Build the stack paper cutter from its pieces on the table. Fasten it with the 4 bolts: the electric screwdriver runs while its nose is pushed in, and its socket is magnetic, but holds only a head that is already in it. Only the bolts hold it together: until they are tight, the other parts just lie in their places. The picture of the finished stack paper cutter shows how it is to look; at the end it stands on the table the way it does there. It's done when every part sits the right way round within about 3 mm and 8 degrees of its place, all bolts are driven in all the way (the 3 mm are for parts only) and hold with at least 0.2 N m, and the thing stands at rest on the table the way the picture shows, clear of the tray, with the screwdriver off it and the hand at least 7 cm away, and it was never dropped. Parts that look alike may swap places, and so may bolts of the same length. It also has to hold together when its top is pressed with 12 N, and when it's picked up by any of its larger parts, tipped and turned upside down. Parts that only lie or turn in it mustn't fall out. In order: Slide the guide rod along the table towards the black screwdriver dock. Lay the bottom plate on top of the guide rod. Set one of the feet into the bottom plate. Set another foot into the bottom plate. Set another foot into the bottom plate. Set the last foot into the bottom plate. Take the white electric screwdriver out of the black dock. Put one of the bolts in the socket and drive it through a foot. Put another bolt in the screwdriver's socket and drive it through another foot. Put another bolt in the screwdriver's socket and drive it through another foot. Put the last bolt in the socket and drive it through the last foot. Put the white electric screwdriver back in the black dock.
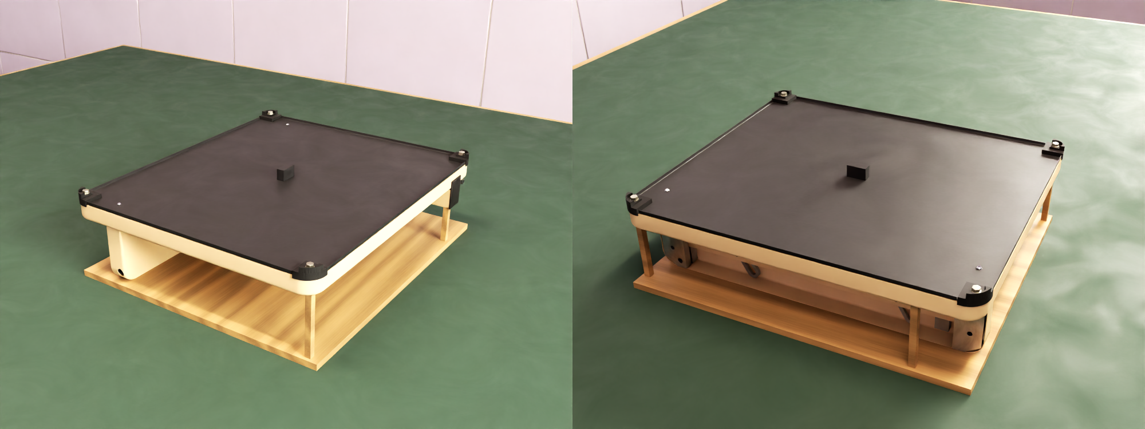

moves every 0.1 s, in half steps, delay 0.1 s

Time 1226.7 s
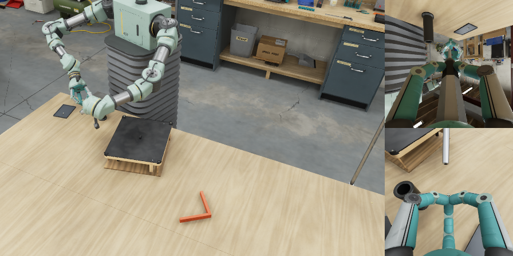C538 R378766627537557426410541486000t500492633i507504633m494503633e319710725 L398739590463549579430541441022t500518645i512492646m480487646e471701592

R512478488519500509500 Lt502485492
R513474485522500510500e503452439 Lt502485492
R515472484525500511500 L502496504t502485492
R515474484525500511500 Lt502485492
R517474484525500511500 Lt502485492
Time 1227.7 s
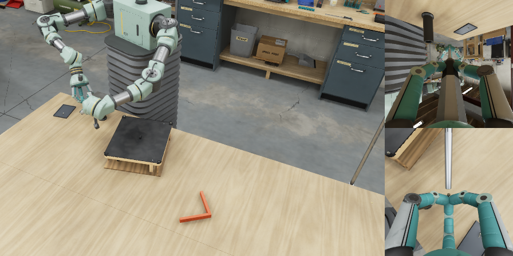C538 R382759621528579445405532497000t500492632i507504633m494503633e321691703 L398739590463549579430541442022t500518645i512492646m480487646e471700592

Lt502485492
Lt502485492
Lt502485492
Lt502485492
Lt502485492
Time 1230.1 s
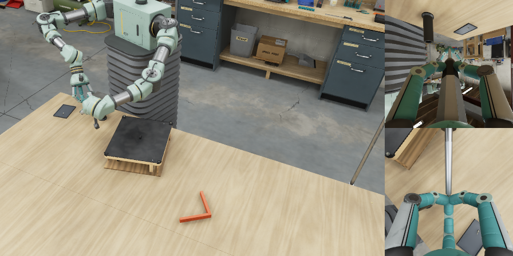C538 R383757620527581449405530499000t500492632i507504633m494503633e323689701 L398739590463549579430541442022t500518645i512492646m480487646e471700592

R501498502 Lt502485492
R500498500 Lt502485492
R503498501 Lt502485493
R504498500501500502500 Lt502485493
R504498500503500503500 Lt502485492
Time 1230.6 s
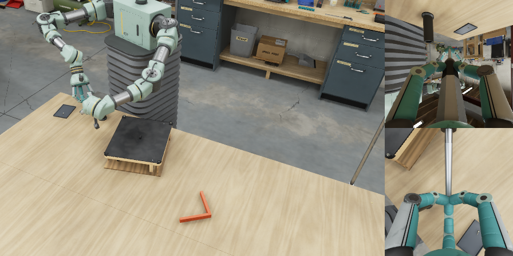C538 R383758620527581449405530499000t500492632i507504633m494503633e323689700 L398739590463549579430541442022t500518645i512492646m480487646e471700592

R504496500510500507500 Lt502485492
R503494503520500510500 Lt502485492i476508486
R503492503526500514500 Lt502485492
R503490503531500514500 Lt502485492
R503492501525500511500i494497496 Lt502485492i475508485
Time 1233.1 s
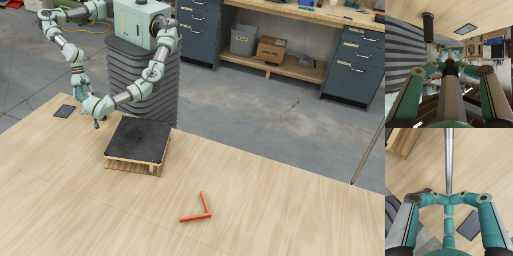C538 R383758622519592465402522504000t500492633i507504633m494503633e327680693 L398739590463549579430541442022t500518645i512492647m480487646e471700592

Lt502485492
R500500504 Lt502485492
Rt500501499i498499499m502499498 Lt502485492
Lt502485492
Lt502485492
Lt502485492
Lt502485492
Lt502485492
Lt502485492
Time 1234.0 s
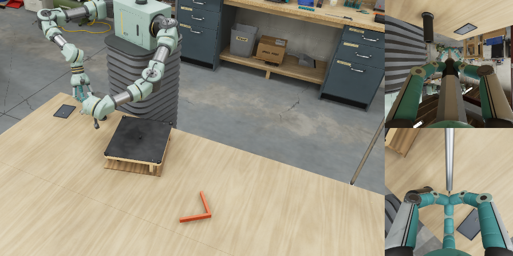C538 R382758622519592465402522504000t500492633i507504633m494504633e327680693 L398739590463549579430541442022t500518645i512492647m480487646e471700592

Lt502485492
Lt502485492
Lt502485492
Lt502485492
Lt502485492
Lt502485492
Lt502485492
Lt502485492
Lt502485492
Lt502485492
Lt502485492
Lt502485492
Lt502485492
Lt502485492
Lt502485492
Lt502485492
Lt502485492
Lt502485492
Lt502485492
Lt502485492
Lt502485492
Lt502485492i474509484
Lt502485492
Lt502485492
Lt502485492
Lt502485492
Lt502485492
Lt502485492
Lt502485492
Lt502485492
Lt502485492
Lt502485492
Lt502485492
Lt502485492
Lt502485492
Lt502485492
Lt502485492
Lt502485492
Lt502485492
Lt502485492
Lt502485492
Lt502485492
Lt502485492
Lt502485492
Lt502485492
Lt502485492
Lt502485492
Lt502485492
Lt502485492
Lt502485492
Lt502485492
Lt502485492
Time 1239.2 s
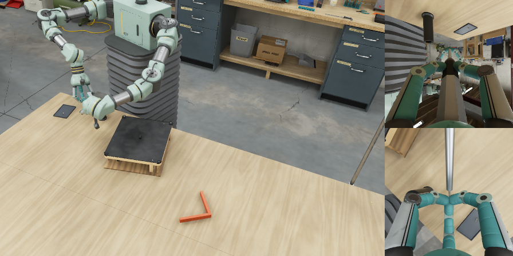C538 R382758622519592465402522503000t500492633i507504633m493504633e327680693 L398739590463549579430541442022t500518645i512492647m480487646e471700592

Lt502485492
Lt502485492
Lt502485492
Lt502485492
Lt502485492
Lt502485492
Lt502485492
Lt502485492
Lt502485492
Lt502485492
Lt502485492
Lt502485492
Lt502485492
Lt502485492
Lt502485492
Lt502485492
Lt502485492
Lt502485492
Lt502485492
Lt502485492
Lt502485492
Lt502485492
Lt502485492
Rt500498500i501501499m499500499 Lt502485492
Rt500496500i503502500m496502500 Lt502485492
Rt500495500i504503500m495503500 Lt502485492
Lt502485492
Lt502485492
Lt502485492
Lt502485492
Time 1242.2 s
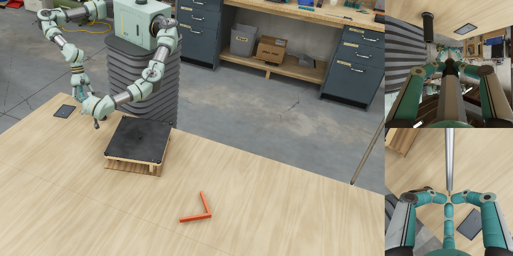C538 R382758622519592465402522503010t500487632i511507633m488507633e327680693 L398739590463549579430541442022t500518645i512492647m480487646e471700592

R497500508501500502500 L505492497t502485492
R489508518503502501500 L511484486496500500500t502485492
R474516530508506503500 L521474468487502500500t502485492
R457526535514514502500 L528466452474504497500t502485492
R439536539521520503500 L537458437460508494500t502485492
R421544539527526505500 L540452424449510490500t502485492
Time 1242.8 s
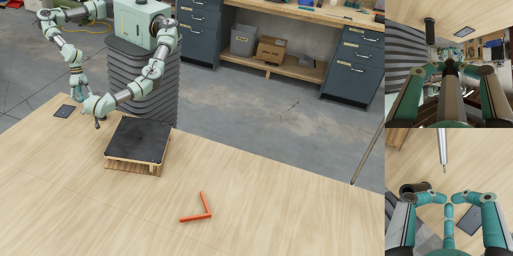C538 R377762627516594469402520510010t500487632i511507633m488507633e325681695 L402736583464557574429536439022t500518645i512492647m480487646e471694591

R408550538530530508500 L547450415444512488500t502485492
R402554536533532509500 L551450410441514487500t502485492
R401554534533532509500 L553450409440516486500t502485492
R401554534531532510500 L551452410440518486500t502485492
R407552532529530511500 L549456411440518486500t502485492
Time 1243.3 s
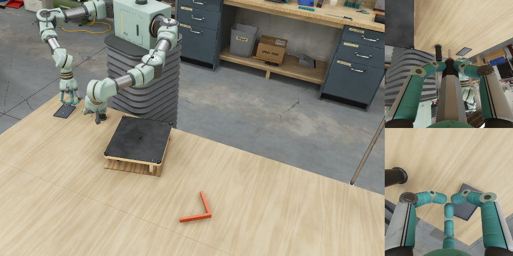C538 R359773633507599487406511532011t500487632i511507633m488507633e324683697 L411729565476583551426518435022t500518645i512492647m480487646e472679589

R420550528525528511500 L550458409441518483500t502485492
R438546522520522510500 L552462408441520481500t502485492
R459542517514516507500 L552464408442520480500t502485492
R475534514509510505500 L547476416446520479500t502485492
L541492431451518481500t502485492
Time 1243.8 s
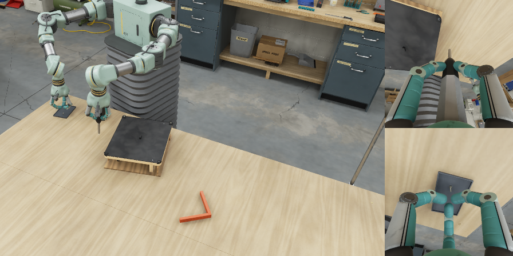C538 R347782637500600500411500546011t500487632i511507633m488507633e326687695 L421723546491598518419503441022t500518645i512492647m480487646e473668589

L531510453459514484500t502485492
L520524471470512487500t502485492
L511524486479508492500t502485492i474509483
L505518496t502485492
Lt502485492
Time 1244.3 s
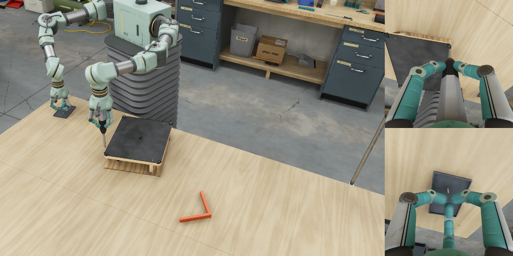C538 R346783638500600500412500547011t500487632i511507633m488507633e326687695 L425727538500600499415500447021t500518645i512492646m480487646e476669589

Lt502485492
Lt502485492
Lt502485492
Lt502485492
Lt502485492
Lt502485492
Lt502485493i474509484
Lt502485493
Lt502485492
Lt502485492
Lt502485492
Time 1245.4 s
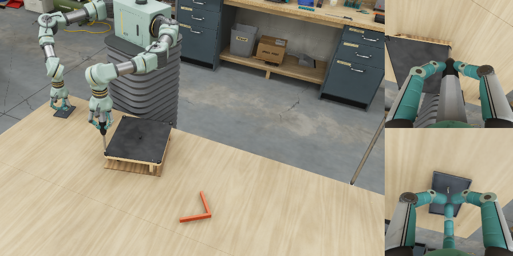C538 R346783638500600500412500547011t500487632i511507633m488507633e326687695 L425728538500600498415499448021t500518645i512492646m480487646e477669589

Lt502485492
Lt502485492
Lt502485492
Lt502485492
Lt502485492
Lt502485492
Lt502485492
Lt502485492
Lt502485492
Lt502485492
Lt502485492
Lt502485492
Lt502485492
Lt502485492
Lt502485492
Lt502485492
Lt502485492
Lt502485492
Lt502485492
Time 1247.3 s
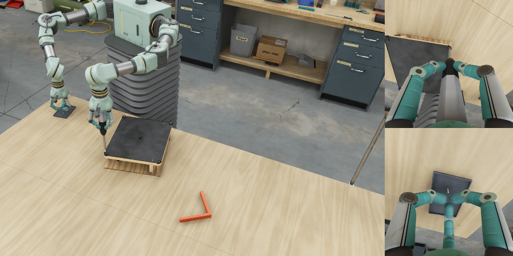C538 R346783638500600500412500547011t500487632i511507633m488507633e326687695 L425728538500600498415499448021t500518645i512492646m480487646e477669589

Lt502485492
Lt502485492
Lt502485492
Lt502485492
Lt502485492
Lt502485492
Lt502485492
Lt502485492
Lt502485492
Lt502485492
Lt502485492
Lt502485492
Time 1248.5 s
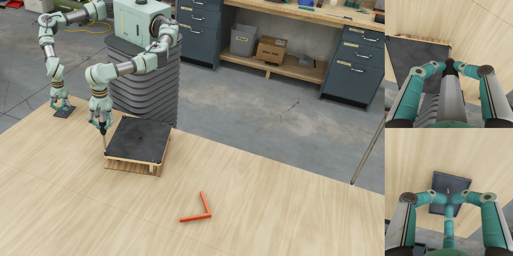C538 R346783638500600500412500547011t500487632i511507633m488507633e326687695 L425728538500600498415499448021t500518645i512492646m480487646e477669589

Lt502485492
Lt502485492
Lt502485492
Lt502485492
Lt502485492
Lt502485492
Lt502485492
Lt502485492
Lt502485492
Lt502485492
Lt502485492
Lt502485492
Lt502485492
Lt502485492
Lt502485492
Lt502485492
Lt502485492
Lt502485492
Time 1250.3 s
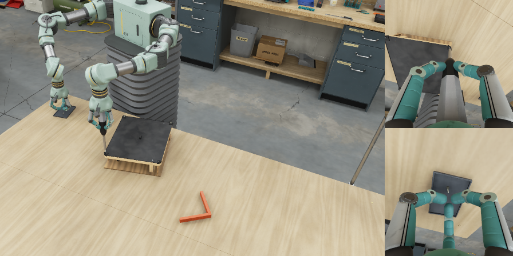C538 R346783638500600500412500547011t500487632i511507633m488507633e326687695 L425728538500600498415499448021t500518645i512492646m480487646e477669589

Lt502485492
Lt502485492
Lt502485492
Lt502485492
Lt502485492
Lt502485492
Lt502485492
Lt502485492
Lt502485492
Lt502485492
Lt502485492
Lt502485492
Lt502485492m526514484
Lt502485492
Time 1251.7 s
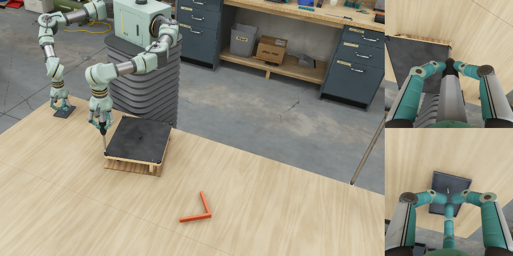C538 R346783638500600500412500547011t500487632i511507633m488507633e326687695 L425728538500600498415499448021t500518645i512492646m480487646e477669589

Lt502485492
Lt502485492
Lt502485492
Lt502485492
Lt502485492
Lt502485492
Lt502485492
Lt502485492
Lt502485492
Lt502485492
Lt502485492
Lt502485492
Lt502485492i474509483
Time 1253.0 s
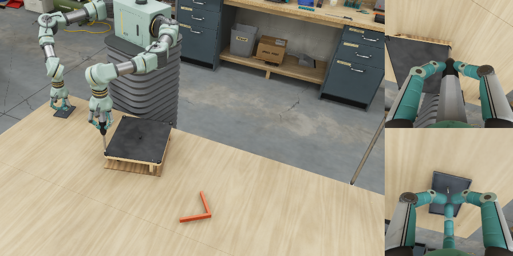C538 R346783638500600500412500547011t500487632i511507633m488507633e326687695 L425728538500600498415499448021t500518645i512492646m480487646e477669589

Lt502485492
Lt502485492
Lt502485492
Lt502485492
Lt502485492
Lt502485492
Lt502485492
Lt502485492
Lt502485492
Lt502485492
Lt502485492
Lt502485492
Lt502485492
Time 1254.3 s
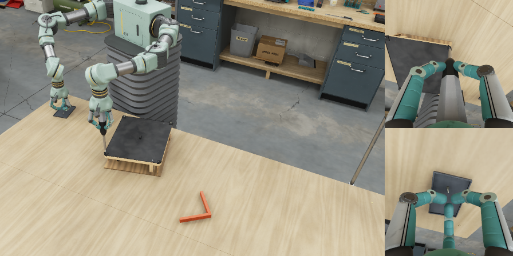C538 R346783638500600500412500547011t500487632i511507633m488507633e326687695 L425728538500600498415499448021t500518645i512492646m480487646e477669589

Lt502485492
Lt502485492
Lt502485492
Lt502485492
Lt502485492
Lt502485492
Lt502485492
Lt502485492
Lt502485492
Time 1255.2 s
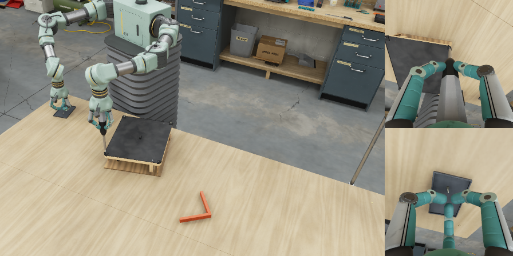C538 R346783638500600500412500547011t500487632i511507633m488507633e326687695 L425728538500600498415499448021t500518645i512492646m480487646e477669589

Lt502485492
Lt502485492
Lt502485492
Lt502485492
Lt502485492
Lt502485492
Lt502485492
Lt502485492
Lt502485492
Lt502485492
Lt502485492
Lt502485492
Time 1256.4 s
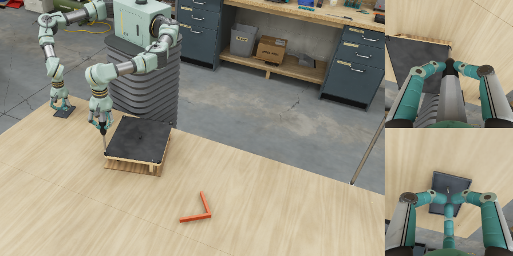C538 R346783638500600500412500547011t500487632i511507633m488507633e326687695 L425728538500600498415499448021t500518645i512492646m480487646e477669589

Lt502485492
Lt502485492
Lt502485492
Lt502485492
Lt502485492
Lt502485492
Lt502485492
Lt502485492
Lt502485492
Lt502485492
Lt502485492
Lt502485492
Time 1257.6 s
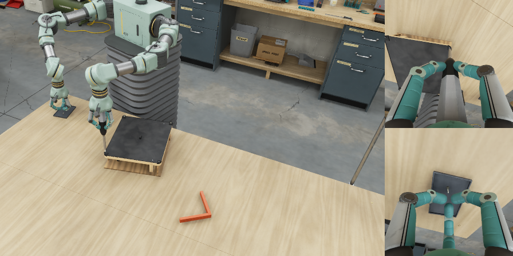C538 R346783638500600500412500547011t500487632i511507633m488507633e326687695 L425728538500600498415499448021t500518645i512492646m480487646e477669589

Lt502485492
Lt502485492
Lt502485492
Lt502485492
Lt502485492
Lt502485492
Lt502485492
Lt502485492
Lt502485492
Lt502485492
Lt502485492
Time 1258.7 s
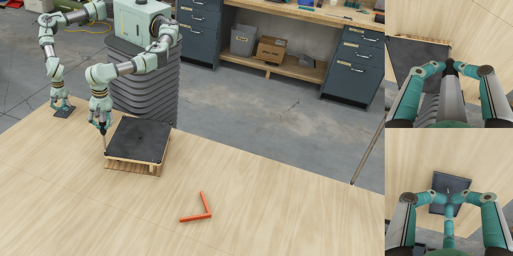C538 R346783638500600500412500547011t500487632i511507633m488507633e326687695 L425728538500600498415499448021t500518645i512492646m480487646e477669589

Lt502485492
Lt502485492
Lt502485492
Lt502485492
Lt502485492
Lt502485492
Lt502485492
Lt502485492
Lt502485492
Lt502485492
Lt502485492
Lt502485492
Lt502485492
Lt502485492
Lt502485492
Lt502485492
Lt502485492
Lt502485492
Lt502485492
Lt502485492
Lt502485492
Lt502485492
Lt502485492
Lt502485492
Lt502485492
Lt502485492
Lt502485492
Lt502485492
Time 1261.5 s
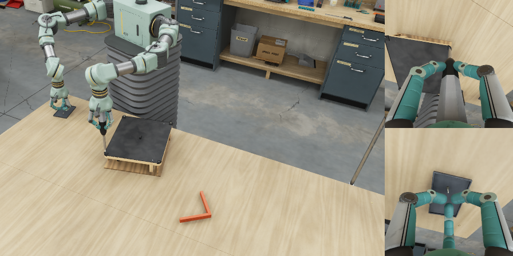C538 R346783638500600500412500547011t500487632i511507633m488507633e326687695 L425728538500600498415499448021t500518645i512492646m480487646e477669589

Lt502485492
Lt502485492
Lt502485492
Lt502485492
Lt502485492
Lt502485492
Lt502485492
Lt502485492
Lt502485492
Lt502485492
Lt502485492
Lt502485492
Lt502485492
Lt502485492
Lt502485492
Lt502485492
Lt502485492
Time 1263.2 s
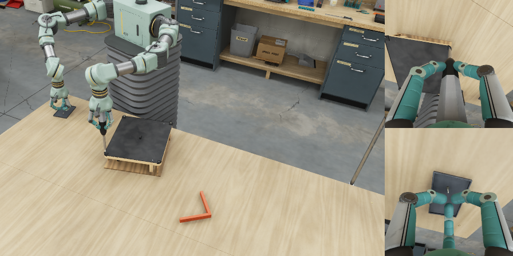C538 R346783638500600500412500547011t500487632i511507633m488507633e326687695 L425728538500600498415499448021t500518645i512492646m480487646e477669589

Lt502485492
Lt502485492
Lt502485492
Lt502485492
Lt502485492
Lt502485492
Lt502485492i474510484
Lt502485492
Lt502485492
Lt502485492
Lt502485492
Lt502485492
Lt502485492
L502498504t502485492
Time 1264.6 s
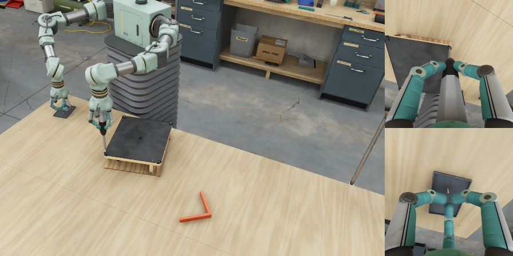C538 R346783638500600500412500547011t500487632i511507633m488507633e326687695 L425728538500600498415499448021t500518645i512493647m480487646e477669589

L503504505t502485492
L503508505t502485492
L501508506t502485492
Lt502485492
L500502504t502485492
Lt502485492
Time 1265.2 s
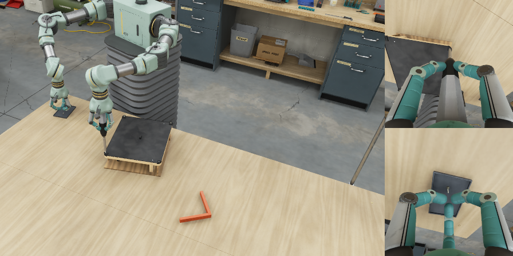C538 R346783638500600500412500547011t500487632i511507633m488507633e326687695 L425730538500600498415499448021t500518645i512493647m480487646e477670589

Lt502485492
Lt502485492
L501494506t502485492
Lt502485492
Lt502485492
Lt502485492
Lt502485492
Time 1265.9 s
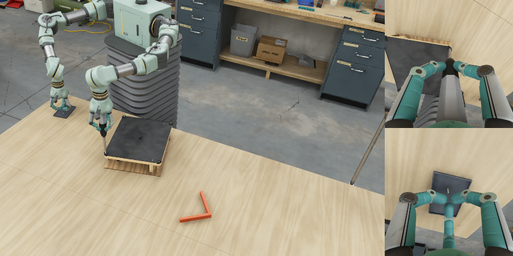C538 R346783638500600500412500547011t500487632i511507633m488507633e326687695 L425730538500600498415499448021t500518645i512493647m480487646e477671589

Lt502485492
Lt502485492i474509484
Lt502485492
Lt502485492
Lt502485492
Lt502485492
Lt502485492
Lt502485492
Lt502485492
Lt502485492
L500496504t502485492
L500498504t502485492
Lt502485492
L501500506t502485492
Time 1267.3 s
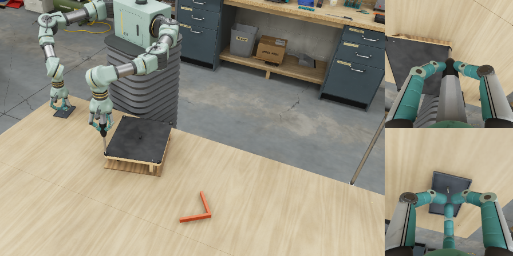C538 R346783638500600500412500547011t500487632i511507633m488507633e326687695 L425730538500600498415499448021t500518645i512492647m480487646e477671589

Lt502485492
L503498505t502485492
L503498505t502485492
L502498504t502485492
L503500505t502485492
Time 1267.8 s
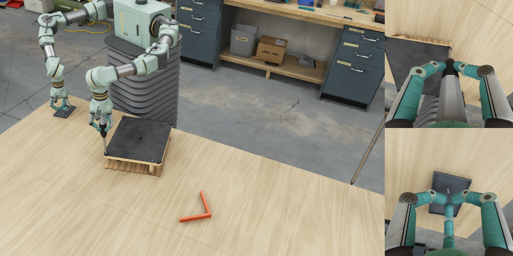C538 R346783638500600500412500547011t500487632i511507633m488507633e326687695 L425731538500600498415499448021t500518645i512492647m480487646e477671588

L503500505t502485492
L503500507t502485492i474510483
L501500506t502485492
L501502506t502484492
L501502506t502484492
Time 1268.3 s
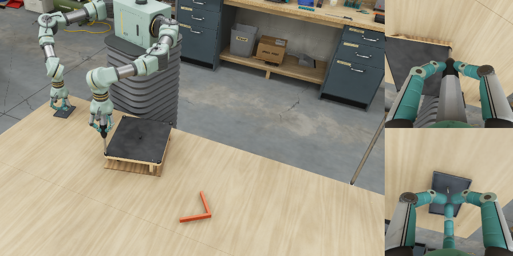C538 R346783638500600500412500547011t500487632i511507633m488507633e326687695 L426732538500600498415499448021t500518645i512493646m480487646e478672588

L500502504t502484492
L500500504t502485492i475509484
L500502504502500499500t502485492
L500494504500500500500t502485492i474509484
Lt502485492i475509484
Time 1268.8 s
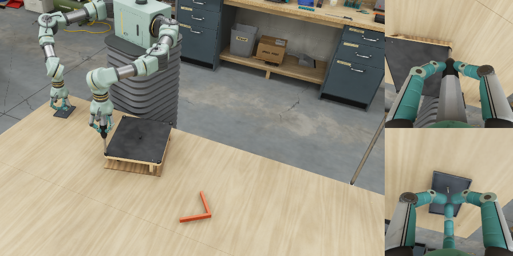C538 R346783638500600500412500547011t500487632i511507633m488507633e326687695 L426733538500600498415499448021t500518645i512493646m480487646e477672588

Lt502485492
Lt502485492
Lt502485492i474509483
Lt502485492
Lt502485492
